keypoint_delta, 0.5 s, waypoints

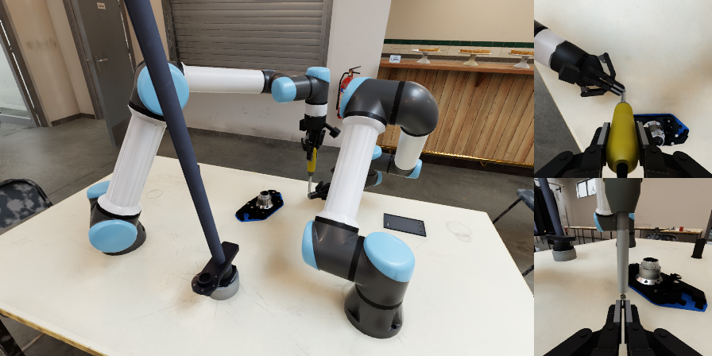R 197 611 975, -94 15 -30, -30 0 95, 2. L 173 422 967, 2 100 1, -64 2 -77, 29. Camera 682, 0 48 88, 100 -1 0

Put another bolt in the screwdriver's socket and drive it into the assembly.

R500500500499500504502500496 L502507501505499508493500493
